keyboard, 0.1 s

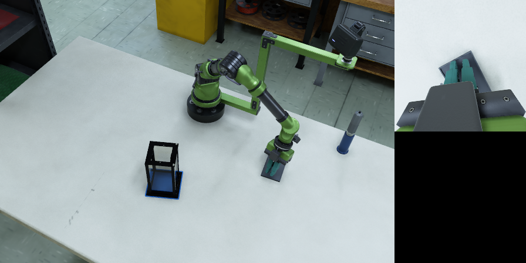R 304 1298 911, -21 95 -23, -76 0 65, 11. Camera 1326, 1 76 65, 100 -1 0

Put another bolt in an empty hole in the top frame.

> f1 w1
